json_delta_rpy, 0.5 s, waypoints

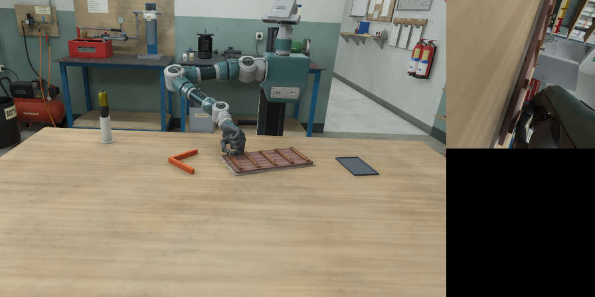R 540 -252 29, 83 -32 -45, 36 93 0, 0, tips 18 40 106, 19 52 108, 7 44 72, -10 41 64, -21 40 58. Base. Camera 1684 -306 527, -92 2 -38, 1 100 4

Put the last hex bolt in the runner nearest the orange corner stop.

{"arm": {"position": {"x": 1.4, "y": -0.8, "z": 0.3}, "thumb": {"thumb_x": 0.0, "thumb_y": 0.7, "thumb_z": -0.3}, "index": {"index_x": 0.0, "index_y": -0.7, "index_z": -0.4}, "middle": {"middle_x": 0.0, "middle_y": 0.0, "middle_z": 0.1}, "little": {"little_x": 0.1, "little_y": 0.0, "little_z": 0.0}}, "base": {"forward": 0.0, "left": -0.3, "turn_left": 0.0}}
